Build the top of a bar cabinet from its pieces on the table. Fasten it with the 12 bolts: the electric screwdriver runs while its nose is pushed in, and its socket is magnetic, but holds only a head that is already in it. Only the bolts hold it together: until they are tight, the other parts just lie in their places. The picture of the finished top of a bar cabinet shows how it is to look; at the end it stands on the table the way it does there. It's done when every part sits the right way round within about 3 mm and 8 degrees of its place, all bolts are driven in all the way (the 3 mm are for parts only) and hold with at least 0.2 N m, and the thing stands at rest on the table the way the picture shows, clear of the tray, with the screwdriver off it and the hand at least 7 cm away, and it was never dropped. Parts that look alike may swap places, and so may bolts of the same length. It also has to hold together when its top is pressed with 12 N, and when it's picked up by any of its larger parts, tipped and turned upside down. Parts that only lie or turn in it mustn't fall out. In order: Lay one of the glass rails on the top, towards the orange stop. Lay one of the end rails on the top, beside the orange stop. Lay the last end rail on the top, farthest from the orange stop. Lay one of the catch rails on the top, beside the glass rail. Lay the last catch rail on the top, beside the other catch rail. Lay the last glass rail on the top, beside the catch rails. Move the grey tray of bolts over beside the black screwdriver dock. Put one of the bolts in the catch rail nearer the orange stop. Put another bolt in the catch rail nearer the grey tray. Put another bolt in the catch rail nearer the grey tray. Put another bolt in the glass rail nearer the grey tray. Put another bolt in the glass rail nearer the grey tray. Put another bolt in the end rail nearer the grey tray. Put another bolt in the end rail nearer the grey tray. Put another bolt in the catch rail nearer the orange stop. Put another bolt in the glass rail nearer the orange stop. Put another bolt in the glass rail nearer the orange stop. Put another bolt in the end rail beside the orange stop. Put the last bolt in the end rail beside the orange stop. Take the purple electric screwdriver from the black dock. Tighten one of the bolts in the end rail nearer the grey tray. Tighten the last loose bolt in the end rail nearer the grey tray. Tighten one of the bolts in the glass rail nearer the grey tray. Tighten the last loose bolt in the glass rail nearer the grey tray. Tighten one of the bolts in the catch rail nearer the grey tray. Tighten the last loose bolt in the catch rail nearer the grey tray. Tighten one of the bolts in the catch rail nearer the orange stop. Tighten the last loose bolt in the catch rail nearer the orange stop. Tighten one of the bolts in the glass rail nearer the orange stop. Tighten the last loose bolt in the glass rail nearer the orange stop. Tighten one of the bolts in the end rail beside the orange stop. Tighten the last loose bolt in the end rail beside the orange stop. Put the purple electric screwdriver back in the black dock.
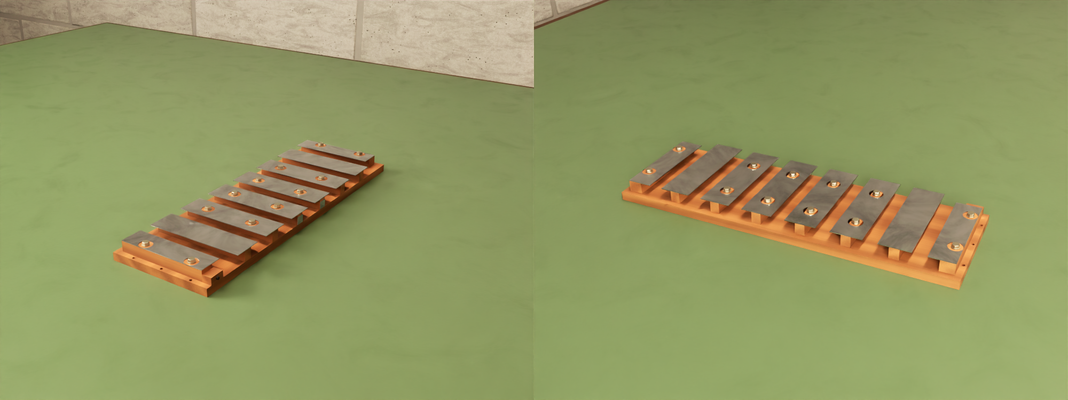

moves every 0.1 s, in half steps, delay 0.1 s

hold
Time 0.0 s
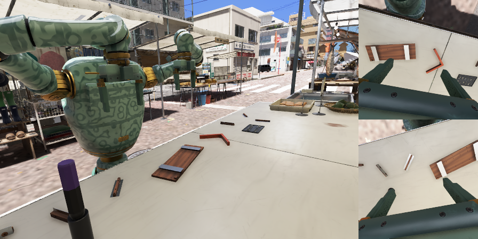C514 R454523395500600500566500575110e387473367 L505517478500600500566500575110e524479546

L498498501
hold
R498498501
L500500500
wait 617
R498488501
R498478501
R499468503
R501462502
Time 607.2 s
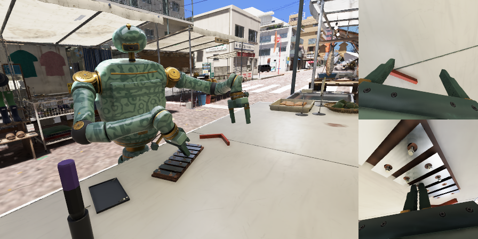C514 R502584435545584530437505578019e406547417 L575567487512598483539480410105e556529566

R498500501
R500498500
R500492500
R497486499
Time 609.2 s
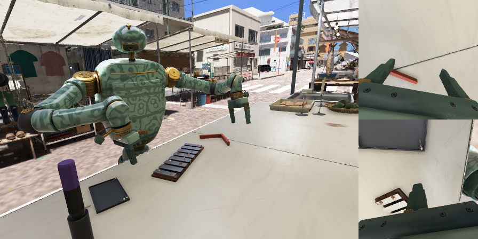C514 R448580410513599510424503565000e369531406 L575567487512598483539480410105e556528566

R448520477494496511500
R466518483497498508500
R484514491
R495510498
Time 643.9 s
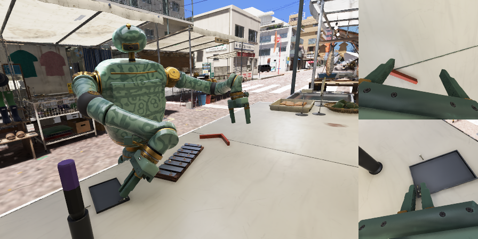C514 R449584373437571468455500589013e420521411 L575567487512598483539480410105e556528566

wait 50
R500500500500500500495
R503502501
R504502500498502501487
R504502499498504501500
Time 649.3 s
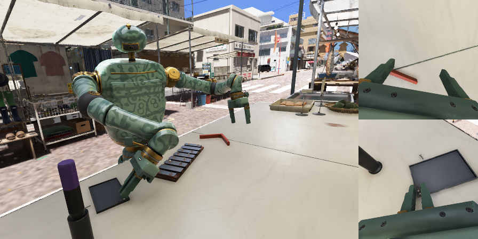C514 R450585373437571468456500590013e421521412 L575567487512598483539480410105e556528566

R504504499
R502502499500502500500
hold
hold
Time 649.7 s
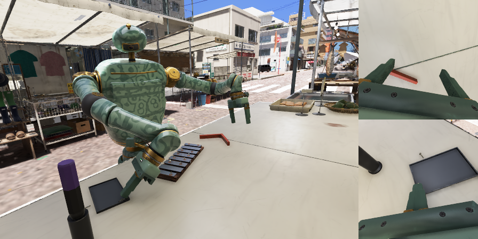C514 R450585372436570469457500590000e422522413 L575567487512598483539480410105e556528566

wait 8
R500500500
hold
R501502502
R501504502
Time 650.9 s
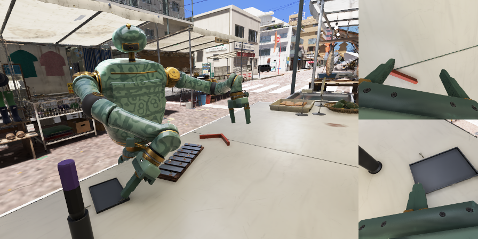C514 R451586372436570469457500590000e422522413 L575567487512598483539480410105e556528566

R498502501502500499500
R498500501
R497500499
R496500500
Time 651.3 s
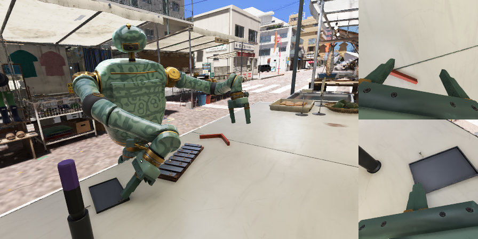C514 R451586372436571470457500590000e422523413 L575567487512598483539480410105e556528566

R492500497
R491498495
R490498497
R488498498
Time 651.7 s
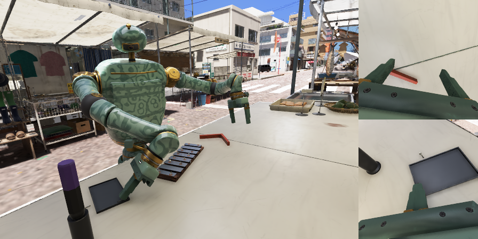C514 R449586372436571470457500590000e421522412 L575567487512598483539480410105e556528566

R488498496
R490500495
R490500495
R490498495
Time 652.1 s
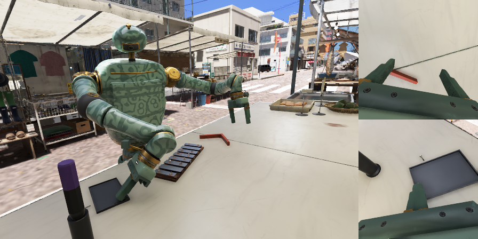C514 R447586371436571470457500590000e419522411 L575567487512598483539480410105e556528566

R490498495
R493500498
R496500500
hold
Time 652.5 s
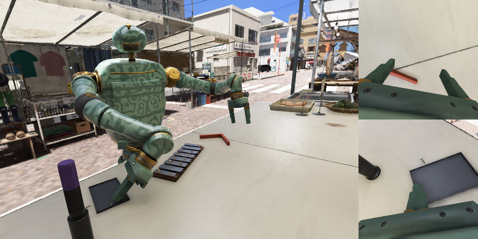C514 R445586370436571470457500590000e417522410 L575567487512598483539480410105e556528566

hold
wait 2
R500498500498500501500
R500496500498500501514
R501494502497500503513
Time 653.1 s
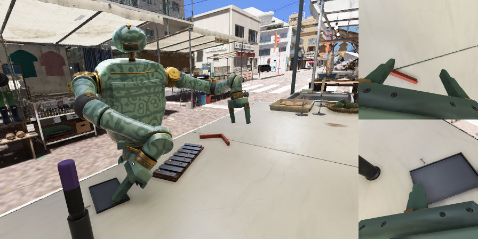C514 R445586370436571469457500590000e417522410 L575567487512598483539480410105e556528566

R498492501495500509500
R496492500495500510500
R492496501497500510500
R494498502498500505500
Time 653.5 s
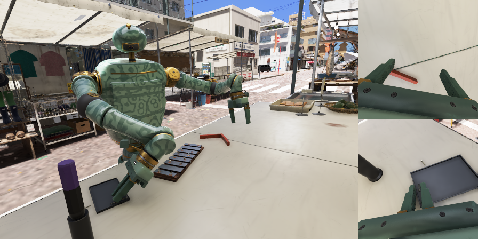C514 R445585370432566467457500590013e419522412 L575567487512598483539480410105e556528566

hold
hold
hold
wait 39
R498500501500502500500
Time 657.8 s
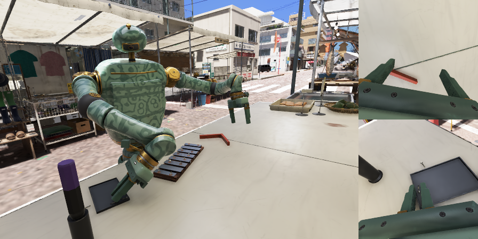C514 R444585370431564467457500590013e420522412 L575567487512598483539480410105e556528566

R496504501500506500500
R498506501500506500500
R498504501
R498502501
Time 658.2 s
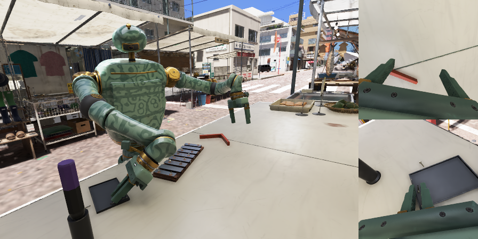C514 R444586370430564469460500592013e421523413 L575567487512598483539480410105e556528566

hold
R497500503500494500500
R498500505500484500500
R497498503498474501500
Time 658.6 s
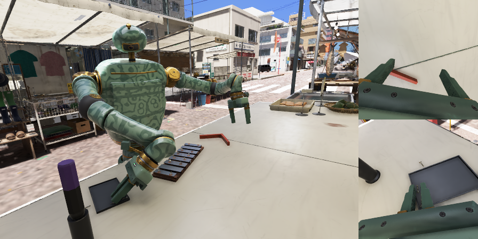C514 R444587370432564465455500589013e418523411 L575567487512598483539480410105e556528566

R497498503500468500500
R497500503500468500500
R497500503500468500500
R494500502500466500500e455504483
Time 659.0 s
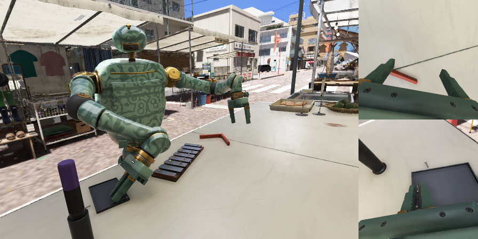C514 R443586371441564451436501577013e412522408 L575567487512598483539480410105e556528566

R494498502500466500500
R494500502500466500500
R496500500500466500500
R494500500500466500500
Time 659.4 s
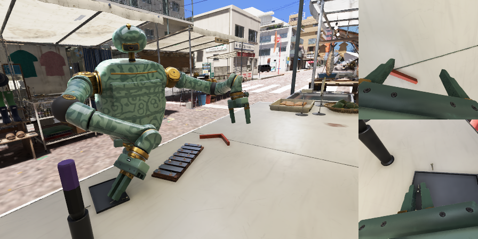C514 R442586371458564435416501555013e399522404 L575567487512598483539480410105e556528566

R496498500500466500500
R496498500500470500500
R496498501500476500500
R499498503500484500500
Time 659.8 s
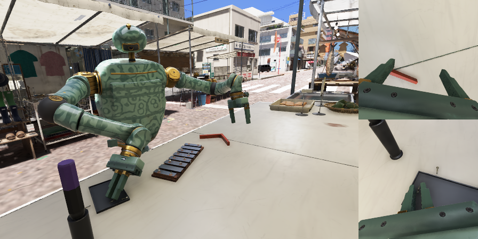C514 R441586371473564428407501536013e392522403 L575567487512598483539480410105e556528566

R503498501
R504496499
R504494499
hold
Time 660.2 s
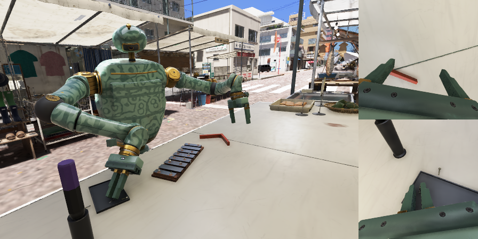C514 R442586371476564427405501532013e390521403 L575567487512598483539480410105e556529566

hold
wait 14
R501498502500506500500
R499498503500518500500
R499498503500528500500
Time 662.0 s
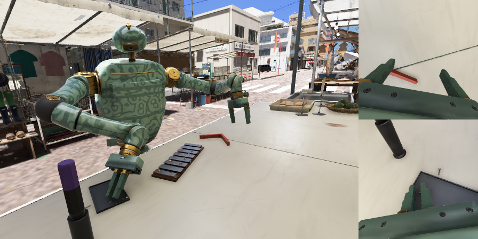C514 R442586371473564428406501535013e392522403 L575567487512598483539480410105e556528566

R500500504500532500500
R498500505501528502500
R497502503501518502500
R498504501
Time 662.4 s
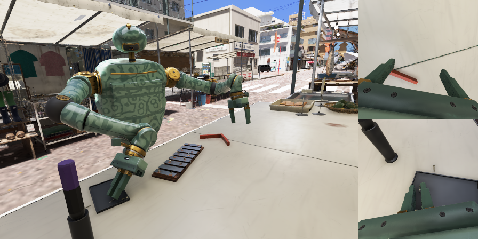C514 R442586372458564436416500554013e399522404 L575567487512598483539480410105e556528566

R499508503
R498508501
R500506500
R498506501
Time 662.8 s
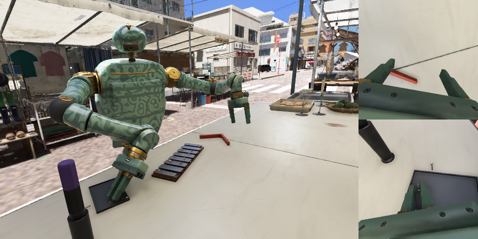C514 R442587372457564436417500556013e399523404 L575567487512598483539480410105e556528566

R500498500
R498500501
hold
hold
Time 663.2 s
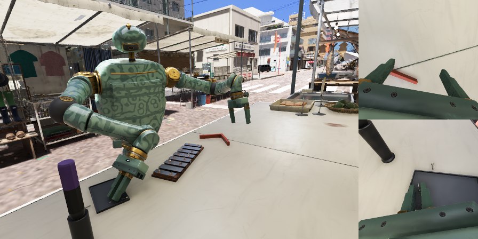C514 R442587372457564436417500555013e399523404 L575567487512598483539480410105e556529566

hold
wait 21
R500500500500500500487
R498500501
hold
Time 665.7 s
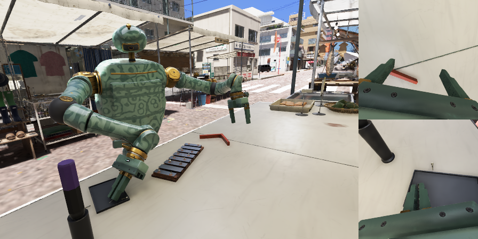C514 R442587372457564436417500555006e399523404 L575567487512598483539480410105e556528566

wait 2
R500496500
R501488502
R504478505501500497500
R509472512504502494500
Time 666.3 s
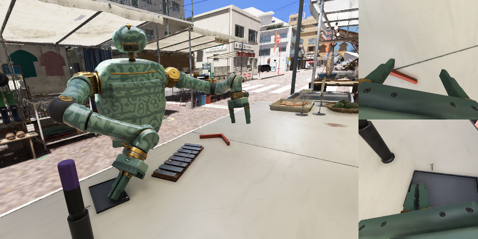C514 R442586372458564436417500555006e399522404 L575567487512598483539480410105e556529566

R520470524509502490500
R532470537513502484500
R546472551518504476500
R555478564525504471500
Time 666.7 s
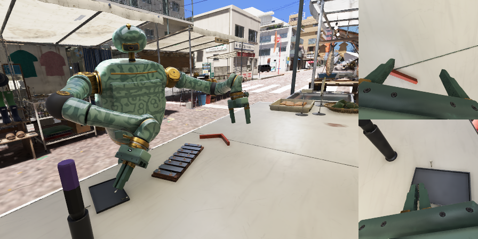C514 R448580379464573442418504557006e399517403 L575567487512598483539480410105e556528566

R560484571529504469500
R565488573531504469500
R566488575531504469500
R564488576531506469500
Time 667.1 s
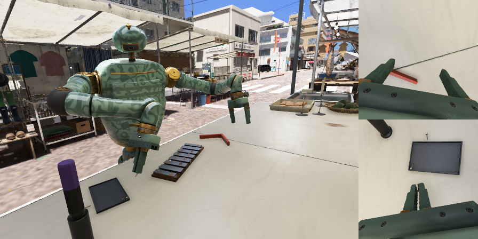C514 R462576394482590461421511561006e402516403 L575567487512598483539480410105e556528566

R566492575532506468500
R569496578534506467500
R569498578535506469500
R569498576533506470500
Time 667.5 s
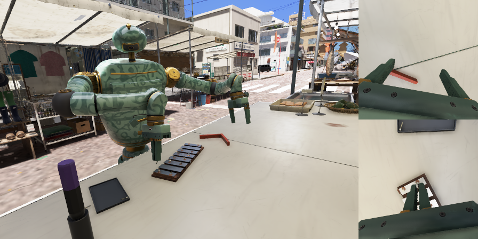C514 R477575411503599485427513567006e405520405 L575567487512598483539480410105e556529566

R569502578536506471500
R568506579536506471500
R568508579536506471500
R567508577537506473500e515560528
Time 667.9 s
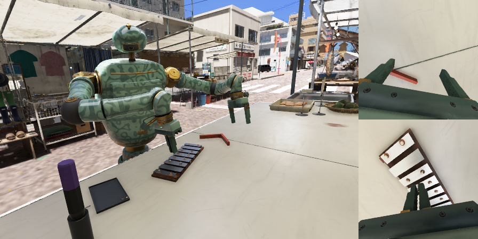C514 R492575428524597510433509574006e409529409 L575567487512598483539480410105e556528566

R561510568534506476500
R551516557527506481500
R537518544520504486500
R522518528513502489500
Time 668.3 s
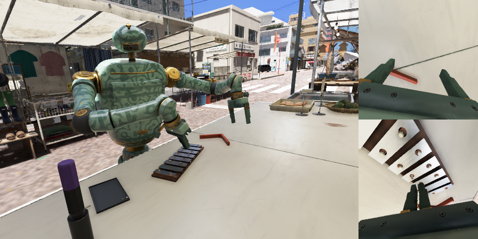C514 R504578442539587530437501577006e412539415 L575567487512598483539480410105e556528566

R510516515506502493500
R504512505
hold
R500502500
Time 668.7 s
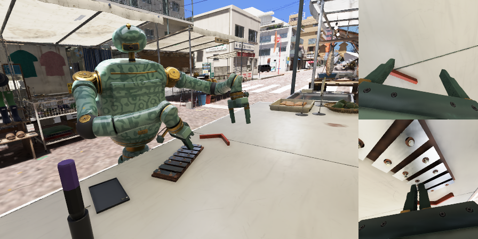C514 R507581445543584533438501578006e412542416 L575567487512598483539480410105e556528566

hold
hold
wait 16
R498500501502498499500
R497502499
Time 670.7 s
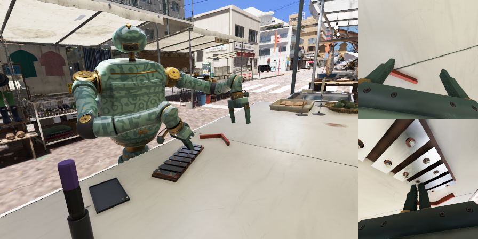C514 R507581445543584533437501578006e412542416 L575567487512598483539480410105e556528566

R499504498
R499504498
R498504501
R498504501
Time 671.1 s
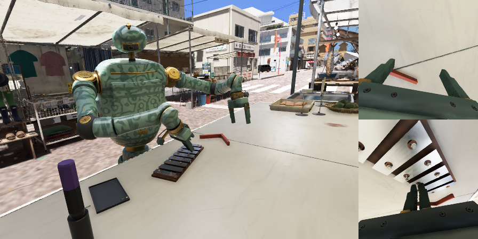C514 R506583444543584534437500578006e412543417 L575567487512598483539480410105e556528566

R499504503
R499504503
hold
R500500500
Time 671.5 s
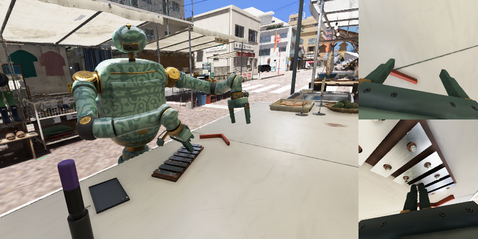C514 R506584445543584534437500578006e412543417 L575567487512598483539480410105e556528566

hold
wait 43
R498500501500500500515
R498500501500500500507
hold
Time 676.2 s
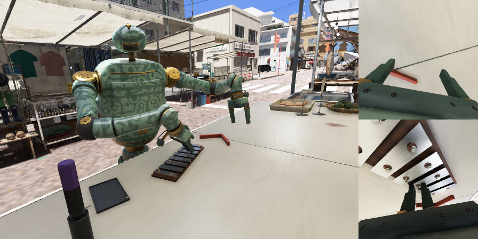C514 R506584445542584534437500578020e412544417 L575567487512598483539480410105e556528566

hold
R500496500
R500492500
R497484499
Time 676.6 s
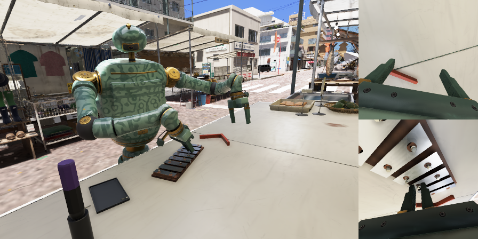C514 R506583444543584534437500578013e412543417 L575567487512598483539480410105e556528566

R493476492499502503500
R486472482498504505497
R476474466497504508507
R466480451497506510507
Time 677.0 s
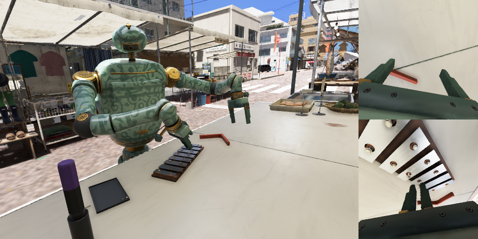C514 R503578440540586532439499579010e410539414 L575567487512598483539480410105e556528566

R455488436496510512500
R447494426493510516500
R442498424493510516500
R441500422493512516492
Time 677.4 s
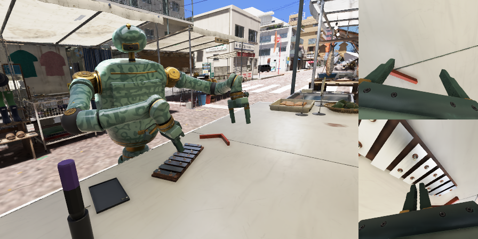C514 R494576427535590526445497583008e404534409 L575567487512598483539480410105e556528566

R442500424493512516500
R442502424493512516500
R442502424491512516500
R445504425491512516500
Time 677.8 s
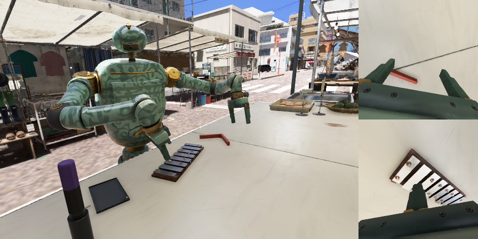C514 R481576409526595519453496588000e396529406 L575567487512598483539480410105e556528566

R445508427492512514500
R445512425491512514500
R445512425491514514500
R445514425491512514500
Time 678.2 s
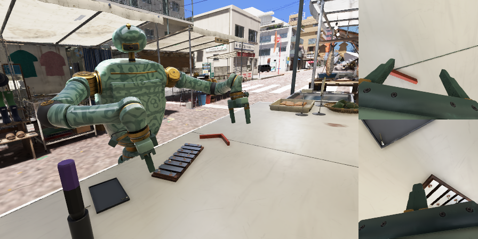C514 R469579393517598511462496593000e390526404 L575567487512598483539480410105e556528566

R449516432492510512500
R455518440491510510500
R466520457492508507500
R478518472496506506500
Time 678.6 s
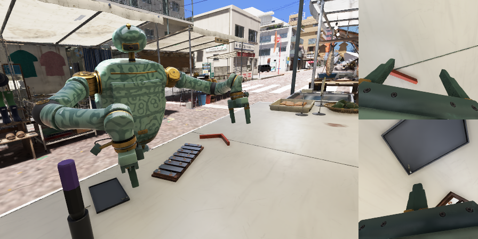C514 R457583377508600503471499596000e386525403 L575567487512598483539480410105e556528566

R490514485
R498508494
R500504500
hold
